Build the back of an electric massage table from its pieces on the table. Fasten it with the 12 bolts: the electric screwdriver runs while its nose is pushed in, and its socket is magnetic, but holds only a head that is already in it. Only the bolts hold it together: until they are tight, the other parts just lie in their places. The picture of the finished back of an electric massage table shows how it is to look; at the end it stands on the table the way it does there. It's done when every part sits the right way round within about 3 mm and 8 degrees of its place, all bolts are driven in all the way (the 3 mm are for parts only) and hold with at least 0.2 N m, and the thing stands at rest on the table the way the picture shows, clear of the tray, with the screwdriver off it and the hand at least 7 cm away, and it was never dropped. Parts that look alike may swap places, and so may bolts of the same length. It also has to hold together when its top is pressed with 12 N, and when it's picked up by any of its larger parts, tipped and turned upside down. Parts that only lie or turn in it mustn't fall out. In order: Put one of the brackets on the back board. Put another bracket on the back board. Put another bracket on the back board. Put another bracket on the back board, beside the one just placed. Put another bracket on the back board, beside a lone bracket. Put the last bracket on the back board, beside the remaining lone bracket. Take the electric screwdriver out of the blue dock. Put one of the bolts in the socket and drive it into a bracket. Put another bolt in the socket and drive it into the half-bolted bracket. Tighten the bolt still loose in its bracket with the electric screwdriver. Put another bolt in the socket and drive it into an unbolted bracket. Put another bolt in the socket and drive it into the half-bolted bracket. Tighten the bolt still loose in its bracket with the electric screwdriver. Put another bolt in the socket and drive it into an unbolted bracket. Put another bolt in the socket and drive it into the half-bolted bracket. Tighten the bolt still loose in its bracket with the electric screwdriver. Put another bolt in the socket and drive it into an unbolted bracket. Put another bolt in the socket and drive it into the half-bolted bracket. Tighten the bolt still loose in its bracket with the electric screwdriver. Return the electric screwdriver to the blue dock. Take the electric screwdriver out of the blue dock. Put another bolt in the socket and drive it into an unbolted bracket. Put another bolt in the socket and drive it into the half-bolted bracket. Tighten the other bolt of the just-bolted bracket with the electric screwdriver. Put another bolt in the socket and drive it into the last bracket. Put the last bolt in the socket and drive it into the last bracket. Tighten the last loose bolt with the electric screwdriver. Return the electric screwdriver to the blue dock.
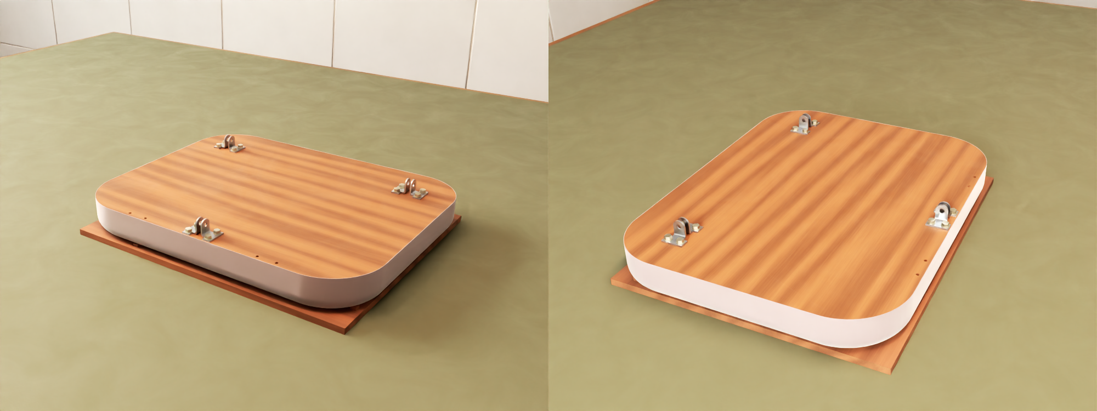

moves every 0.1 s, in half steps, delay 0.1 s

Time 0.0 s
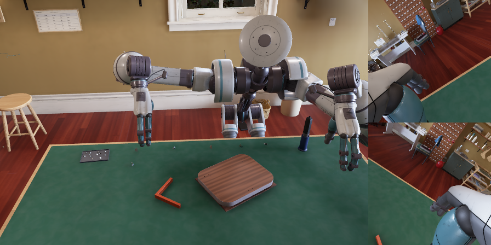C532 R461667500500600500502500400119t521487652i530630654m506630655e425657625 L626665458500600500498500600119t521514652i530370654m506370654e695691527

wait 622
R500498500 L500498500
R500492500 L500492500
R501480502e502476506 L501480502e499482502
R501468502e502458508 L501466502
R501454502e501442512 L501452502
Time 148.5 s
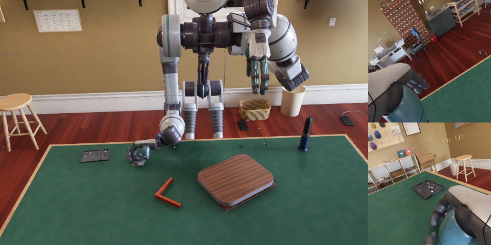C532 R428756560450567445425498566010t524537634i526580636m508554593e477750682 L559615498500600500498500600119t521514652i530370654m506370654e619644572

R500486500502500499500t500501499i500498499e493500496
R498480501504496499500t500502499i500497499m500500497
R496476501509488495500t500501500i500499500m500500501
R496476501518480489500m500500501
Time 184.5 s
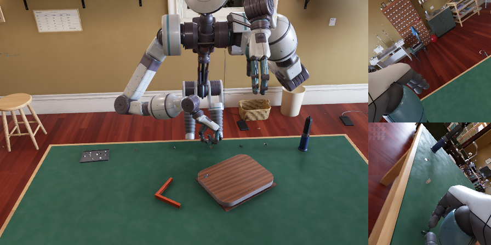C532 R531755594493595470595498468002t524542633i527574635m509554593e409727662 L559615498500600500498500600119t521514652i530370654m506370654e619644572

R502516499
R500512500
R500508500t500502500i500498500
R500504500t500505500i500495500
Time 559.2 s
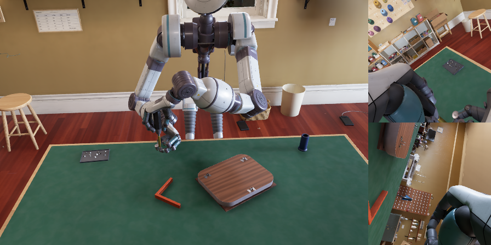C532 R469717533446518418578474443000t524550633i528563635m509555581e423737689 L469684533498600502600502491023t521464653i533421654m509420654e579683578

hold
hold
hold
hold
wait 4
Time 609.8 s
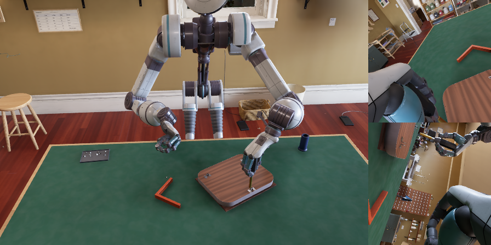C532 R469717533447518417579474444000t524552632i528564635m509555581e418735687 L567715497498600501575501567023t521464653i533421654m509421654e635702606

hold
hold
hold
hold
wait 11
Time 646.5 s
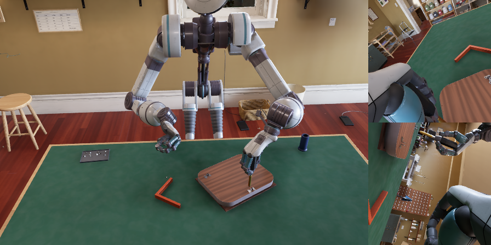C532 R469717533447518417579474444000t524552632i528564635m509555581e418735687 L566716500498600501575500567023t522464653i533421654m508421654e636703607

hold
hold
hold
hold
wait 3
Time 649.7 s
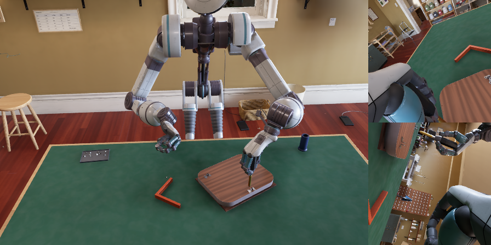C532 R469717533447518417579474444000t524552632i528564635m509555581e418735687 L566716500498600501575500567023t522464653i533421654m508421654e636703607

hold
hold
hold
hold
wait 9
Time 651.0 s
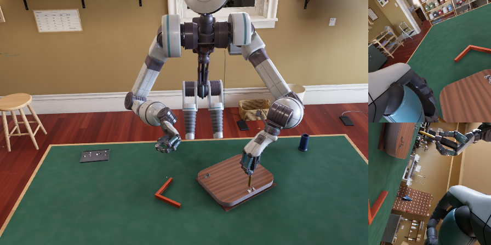C532 R469717533447518417579474444000t524552632i528564635m509555581e418735687 L566716500498600501575500567023t522464653i533421654m508421654e636703607

hold
hold
hold
hold
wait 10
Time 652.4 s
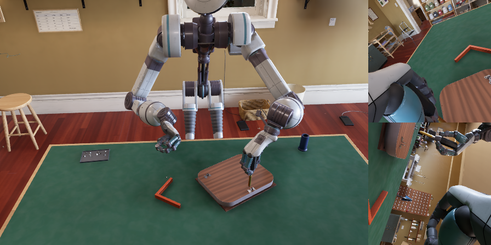C532 R469717533447518417579474444000t524552632i528564635m509555581e418735687 L566716500498600501575500567023t522464653i533421654m508421654e636703607

hold
hold
hold
hold
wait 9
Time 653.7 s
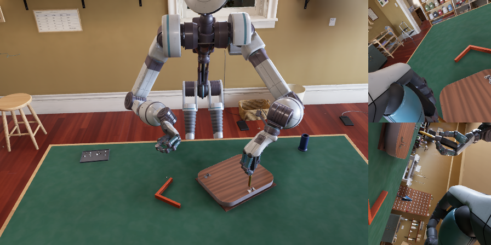C532 R469717533447518417579474444000t524552632i528564635m509555581e418735687 L566716500498600501575500567023t522464653i533421654m508421654e636703607

hold
hold
hold
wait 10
R501500502503504497500t500501499i500499499m500500502
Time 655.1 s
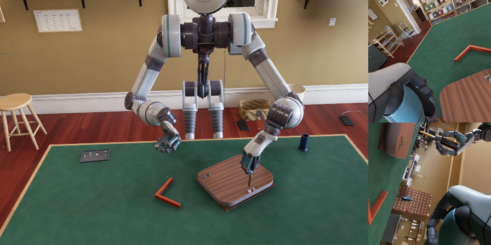C532 R469717533447518417579474444000t524552632i528564635m509555581e418735687 L566716500498600501575500567023t522464653i533421654m508421654e636703607

R503500503507510496500t500497500i499503500m500499507
R505504503514520492500t500494501i499507500m500499509
R507510504521530486500t500494501i499507500m500500509
R509516504526540480500
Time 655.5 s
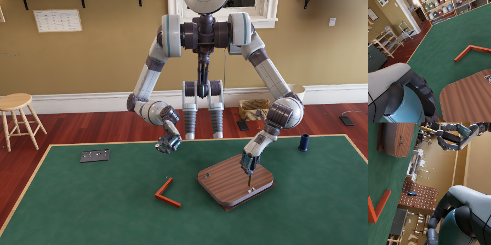C532 R469718534440526424572475435000t524548633i527569635m509554589e421737685 L566716500498600501575500567023t522464653i533421654m508421654e636703607

R509522504529546476500
R511526501529548469500e643542448
R509530502526550466500e609524435
R507532502522552465500e561504419
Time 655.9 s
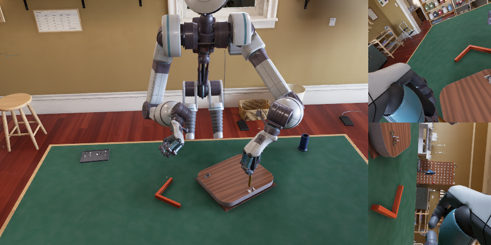C532 R470724535428550452544479413000t524545633i527572635m509554593e445746677 L567716500498600501575500567023t522464653i533421654m508421654e636703607

R502530501519552464500e523492411
R500530500517552462500e509486412
R500530500512550461500e517488425
R500530500508550461500e528492443
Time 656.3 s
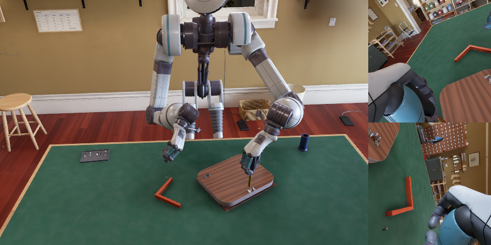C532 R471732537434574488501485401000t524545633i527572635m509554593e453744657 L566716500498600502575500567023t522464653i533421654m508421654e636702607

R501530502503552460500e552500463
R499530502497552459500
R499530504495552460500
R498530507492550463500
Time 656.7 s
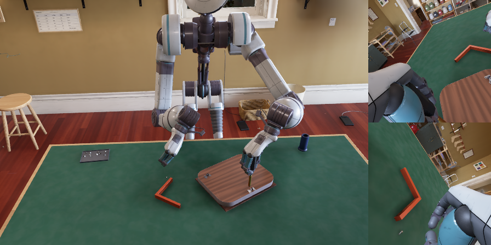C532 R472740538458591507462490408000t524545633i527572635m509554593e466745653 L566716500498600502575500567023t522464653i533421654m508421654e636703607

R495530505489550466500
R493532506483550467500e563506518
R495532505479550468500e529504515
R495530505480546472500e513504517
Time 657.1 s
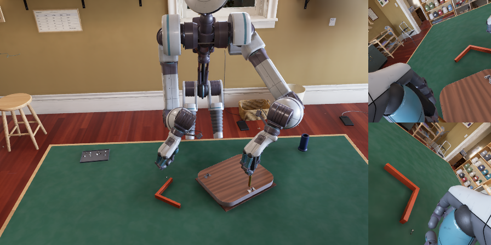C532 R472745539482598508434494425000t524545633i527572635m509554593e478746654 L567716500498600502575500567023t522464653i533421654m508421654e636703607

R495526505482540478500e507504517
R497520505486530485500e500504516
R497514505489520491500e489504513
R499506502493512496500
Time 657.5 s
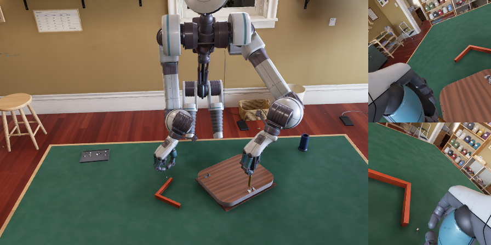C532 R472751540498600498416498446000t524545633i527572635m509554593e479747658 L567716500498600501575501567023t522464653i533421654m508421654e636703607

hold
R501500502500500500500
hold
hold
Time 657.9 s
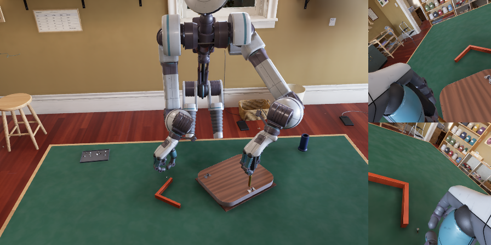C532 R472751540499600497415498448000t524545633i527572635m509554593e479747659 L567716500498600501575500567023t522464653i533421654m508421654e636703607

hold
R500500500
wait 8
R500500500t500503500i500498500
R501500498t500506500i500495500
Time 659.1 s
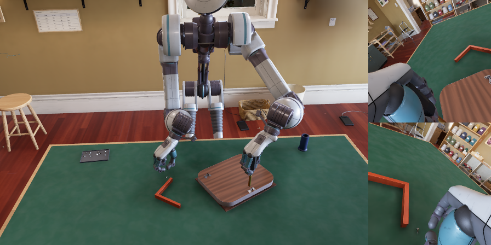C532 R472751540499600497415498448000t524545633i527572635m509554593e479747659 L566716500498600501575500567023t522464653i533421654m508421654e636703607

R504500493
R506502486t500504500i501495500
R509504481t500501499i500499499m500500499
R512504476t501503498i501496498m500500497
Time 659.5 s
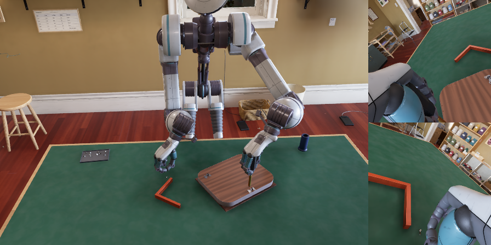C532 R473752538499600497415498448000t524550634i528567636m509554593e479747658 L566716500498600501575500567023t522464653i533421654m508421654e636703607

R512506476t501505497i501495497m500499496
R511512478i501495498m500500496
R508516483m500500496
R505518488m500500496
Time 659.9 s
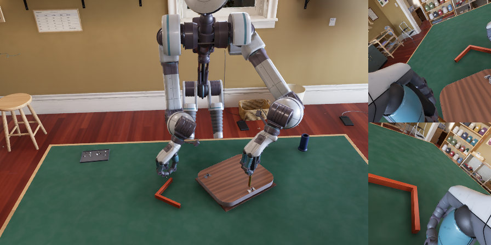C532 R475754534499600498415498448000t524551633i528566635m509554588e481746654 L567716500498600501575500567023t522464653i533421654m508421654e636703607

R503520495m500500496
R502520499m500500496
R501518502m500500496
R497514505m500500496
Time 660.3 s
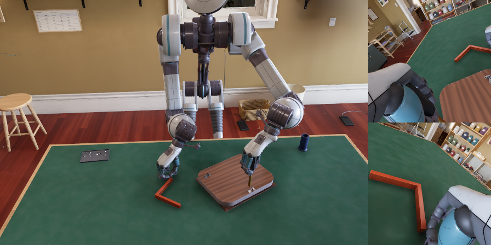C532 R476758532499600497415498448000t524551633i528566635m509554582e482746655 L566716500498600501575500567023t522464653i533421654m508421654e636703607

R496510507
R494506510m500501498
R494504510m500501498
R493502512m500501499
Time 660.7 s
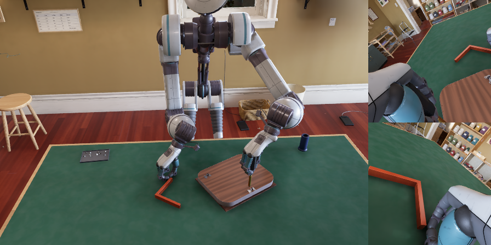C532 R475760534499600497415498448000t524551633i528566635m509555579e481746656 L566716500498600501575500567023t522464653i533421654m508421654e636703607

R493498512
R491498513
R493498512
R493502512
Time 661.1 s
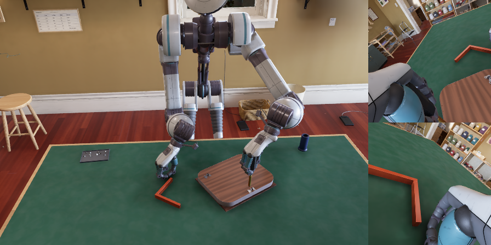C532 R473759536499600497415498448000t524551633i528566635m509556579e480747659 L567716500498600501575501567023t522464653i533421654m508421654e636703607

R493500512
R491500513
R491498513
R493500512
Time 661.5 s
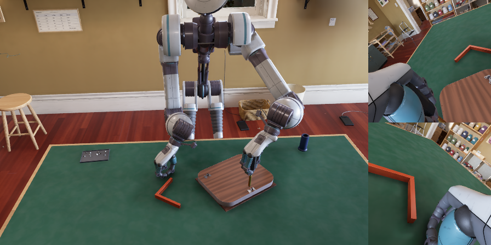C532 R472760539499600497415498448000t524551633i528566635m509556579e479748662 L566716500498600502575501567023t522464653i533421654m508421654e636703607

R493500512
R493500512
R491500513t500503499i500497499m500500501
R492496510t500504498i500497498
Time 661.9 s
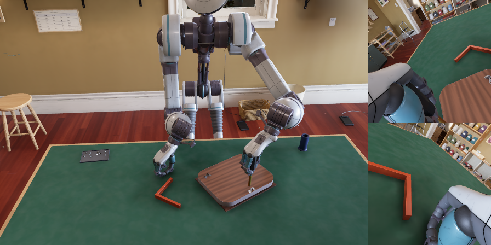C532 R470759541499600497415498448000t524551633i528566635m509556579e479748664 L567716500498600502575500567023t522464653i533421654m508421654e636703607

R496492507i501496498
R497484505m500500499
R497478505m500500499
R498472509t500501499i500499499m500499504
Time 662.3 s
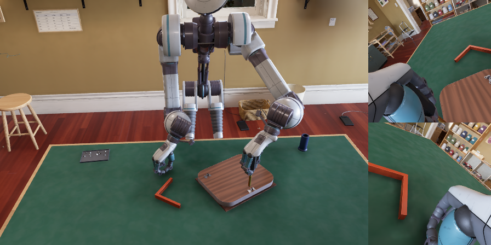C532 R469757543499600497415498448000t524551633i528566635m509556579e478748665 L566716500498600502575500567023t522464653i533421654m508421654e636703607

R498472517t500496500i499504500m500500507
R496478524t500494500i499506500m500498510
R495484526m499499509
R494492522m499500507
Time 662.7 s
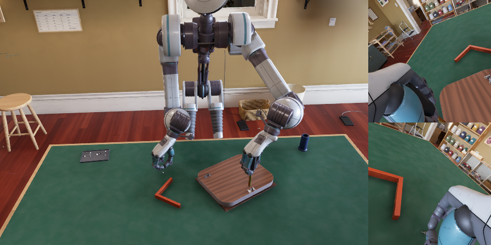C532 R469752547499600497415498448000t524546633i527571635m509553589e478748666 L567716500498600502575501567023t522464653i533421654m508421654e636703607

R496496516m500500503
Rm500501501
hold
hold
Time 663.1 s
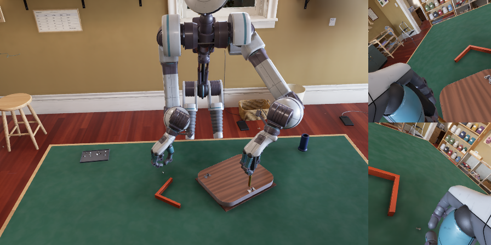C532 R468752549499600497415498448000t524545633i527572635m508554592e478749668 L566716500498600502575500567023t522464653i533421654m508421654e636703607

hold
Re762458511
hold
hold
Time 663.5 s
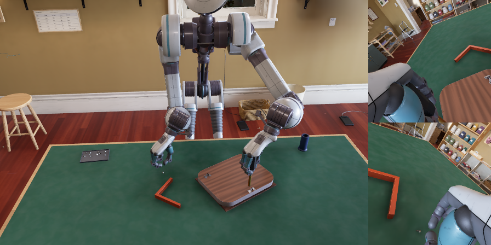C532 R468751548500600496415498448000t524545633i527572635m508555592e484748668 L566716500498600501575500567023t522464653i533421654m508421654e636703607

hold
hold
hold
hold
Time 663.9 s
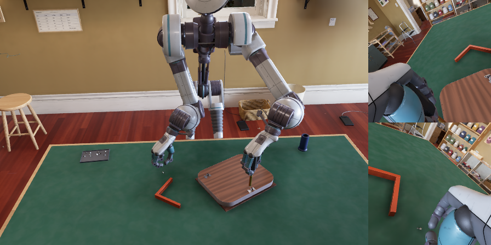C532 R468752549499600497415498448000t524545633i527572635m508555592e511743669 L566716500498600502575501567023t522464653i533421654m508421654e636703607

hold
hold
hold
hold
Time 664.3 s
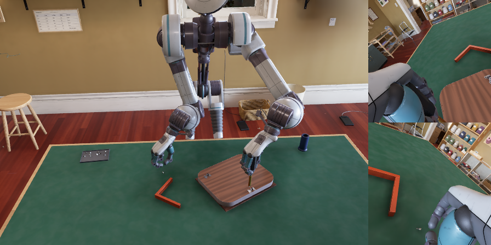C532 R468751549499600497415498448000t524545633i527572635m508555592e511743669 L567716500498600502575501567023t522464653i533421654m508421654e636703607

hold
hold
hold
hold
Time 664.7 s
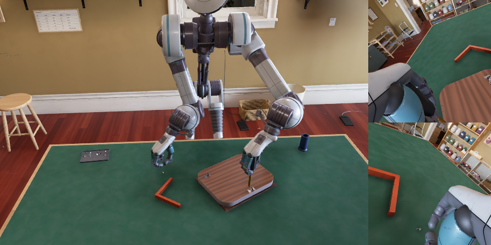C532 R468752549499600497415498448000t524545633i527572635m508555592e511743669 L566716500498600501575500567023t522464653i533421654m508421654e636703607

hold
hold
hold
hold
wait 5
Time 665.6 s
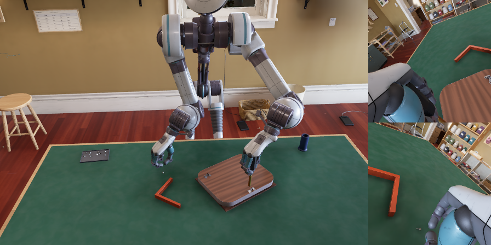C532 R468752549499600497415498448000t524545633i527572635m508555592e511743669 L567716500498600501575500567023t522464653i533421654m508421654e636703607

hold
hold
hold
hold
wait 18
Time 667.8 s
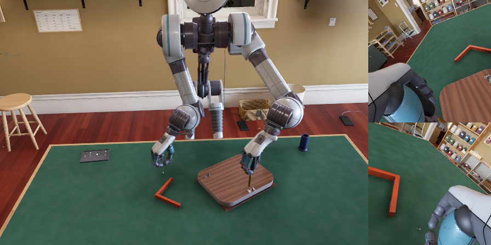C532 R468752549499600497415498448000t524545633i527572635m508555592e511743669 L566716500498600501575500567023t522464653i533421654m508421654e636703607

hold
hold
hold
hold
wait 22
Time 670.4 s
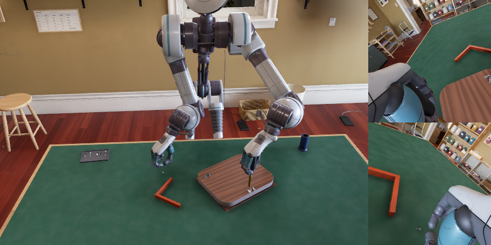C532 R468752549499600497415498448000t524545633i527572635m508555592e511743669 L566716500498600501575500567023t522464653i533421654m508421654e636703607

hold
hold
hold
hold
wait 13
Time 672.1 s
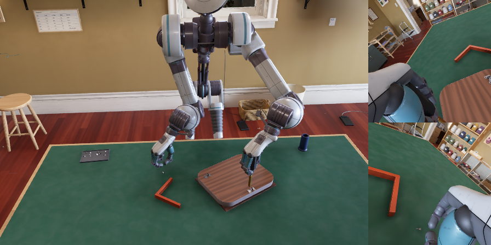C532 R468752549499600497415498448000t524545633i527572635m508555592e511743669 L566716500498600501575500567023t522464653i533421654m508421654e636703607

hold
hold
hold
hold
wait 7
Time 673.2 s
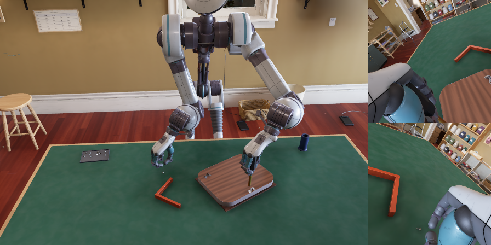C532 R468752549499600497415498448000t524545633i527572635m508555592e511743669 L566716500498600501575500567023t522464653i533421654m508421654e636703607

hold
hold
hold
hold
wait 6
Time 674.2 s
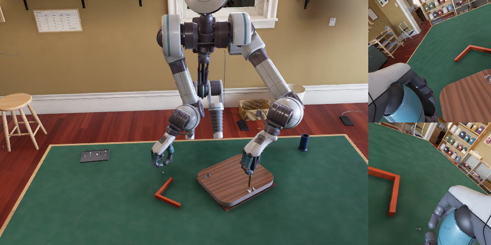C532 R468752549499600497415498448000t524545633i527572635m508555592e511743669 L566716500498600501575500567023t522464653i533421654m508421654e636703607

hold
hold
hold
hold
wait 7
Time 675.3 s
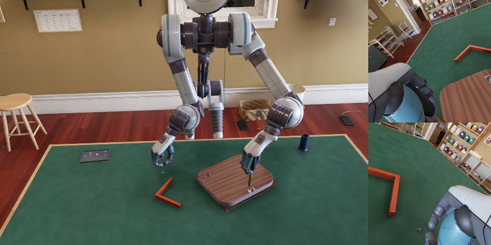C532 R468752549499600497415498448000t524545633i527572635m508555592e511743669 L566716500498600501575500567023t522464653i533421654m508421654e636703607

hold
hold
hold
hold
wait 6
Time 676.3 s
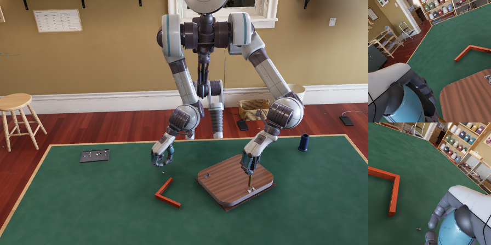C532 R468752549499600497415498448000t524545633i527572635m508555592e511743669 L566716500498600501575500567023t522464653i533421654m508421654e636703607

hold
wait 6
L500500500
L500504500
L500508500
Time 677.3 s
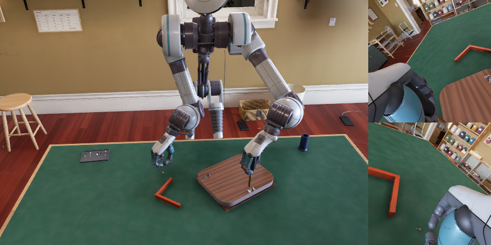C532 R468752549499600497415498448000t524545633i527572635m508555592e511743669 L567716500498600501575501567023t522464653i533421654m508421654e636703607

L500512500
L500512500
L500512500
L500508500
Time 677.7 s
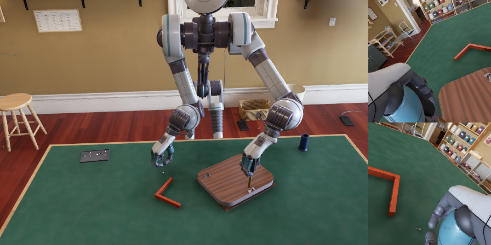C532 R468752549499600497415498448000t524545633i527572635m508555592e511743669 L567719500498600502575500567023t522464653i533421654m508421654e636704608

L501506502
hold
L500500500
hold
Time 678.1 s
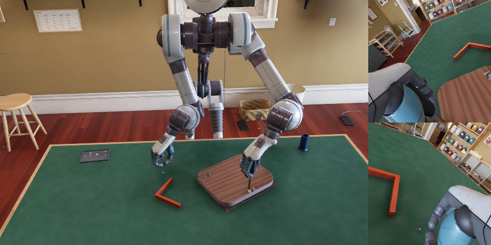C532 R468752549499600497415498448000t524545633i527572635m508555592e511743669 L567720500498600501575500567023t522464653i533421654m508421654e636704609

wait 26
L501498502
hold
L501500502
hold
L498500501
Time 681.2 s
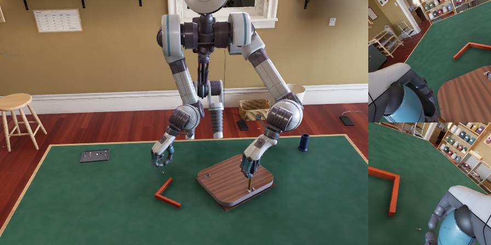C532 R468752549499600497415498448000t524545633i527572635m508555592e511743669 L567721500498600501575501567023t522464653i533421654m508421654e636704609

hold
L498500501
hold
L501500502
